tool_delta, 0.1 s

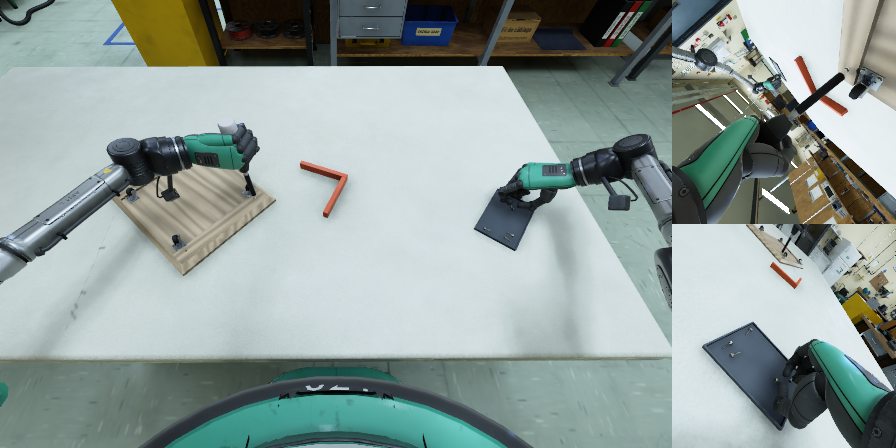R 425 553 412, -8 100 3, -93 -8 37, 3, tips 17 34 106, 18 60 108, 7 44 74, -10 40 66, -21 39 59. L -175 399 483, 42 10 90, -89 -15 43, 0, tips 35 -64 102, 20 -38 67, 5 -36 67, -9 -33 63, -22 -31 60. Base. Head 0 52. Camera 562, 0 84 54, 100 0 0

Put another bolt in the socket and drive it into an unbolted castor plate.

R501499505500500499501t500500500i500499500m500500500r500500499l500500500 L499500500500501500500t500498500i501492488m500492493r499491493l500492488 B500500500 E500500
